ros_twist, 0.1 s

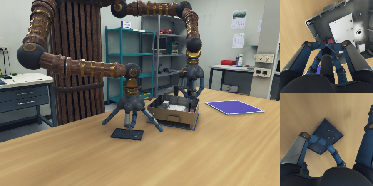R 594 -118 795, 0 -1 -100, 50 -87 1, 10, tips 0 -15 163, 146 0 157, 0 15 163, -144 0 160. L 699 246 919, 1 2 -100, -70 -71 -2, 23, tips 0 21 177, 19 0 177, 1 -22 178, -24 1 179. Base. Camera 1220 -706 1198, -67 70 -25, 72 70 1

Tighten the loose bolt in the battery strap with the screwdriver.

right_twist: {linear: {x: 0.000, y: 0.000, z: 0.000}, angular: {x: 0.00, y: 0.00, z: 0.00}}
right_gripper: {position: 0.011}
right_thumb: {thumb_x: 0.000, thumb_y: 0.000, thumb_z: 0.000}
right_index: {index_x: 0.000, index_y: 0.000, index_z: 0.000}
right_middle: {middle_x: 0.000, middle_y: 0.000, middle_z: 0.000}
right_ring: {ring_x: 0.000, ring_y: 0.000, ring_z: 0.000}
left_twist: {linear: {x: -0.001, y: -0.003, z: -0.009}, angular: {x: 0.00, y: 0.00, z: 0.00}}
left_gripper: {position: 0.008}
left_thumb: {thumb_x: 0.000, thumb_y: 0.000, thumb_z: 0.000}
left_index: {index_x: 0.000, index_y: 0.000, index_z: 0.000}
left_middle: {middle_x: 0.000, middle_y: 0.000, middle_z: 0.000}
left_ring: {ring_x: 0.000, ring_y: 0.000, ring_z: 0.000}
cmd_vel: {linear: {x: 0.000, y: 0.000}, angular: {z: 0.00}}
